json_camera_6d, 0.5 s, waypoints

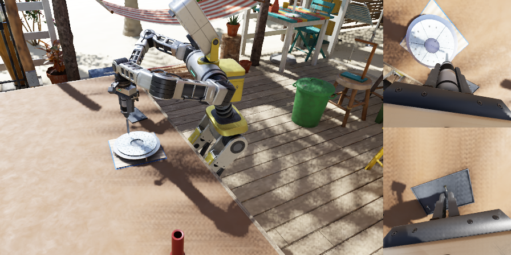R -337 -103 1639, -4 83 55, -51 -49 70, 7. L -301 -86 1333, -3 83 55, -81 -35 47, 33. Base. Camera 873, 4 -83 -55
{"right": {"position": [-0.337, -0.103, 1.639], "rotation": [-0.858, 0.254, -0.446, -0.512, -0.492, 0.704], "gripper": 0.007}, "left": {"position": [-0.301, -0.086, 1.333], "rotation": [-0.583, 0.434, -0.687, -0.811, -0.347, 0.470], "gripper": 0.033}, "base": [0.000, 0.000, 0.000]}

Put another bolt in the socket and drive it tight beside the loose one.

{"right": {"position": [-0.342, -0.091, 1.643], "rotation": [-0.862, 0.250, -0.440, -0.505, -0.493, 0.708], "gripper": 0.009}, "left": {"position": [-0.299, -0.084, 1.338], "rotation": [-0.584, 0.433, -0.687, -0.811, -0.345, 0.472], "gripper": 0.023}, "base": [0.000, 0.000, 0.000]}
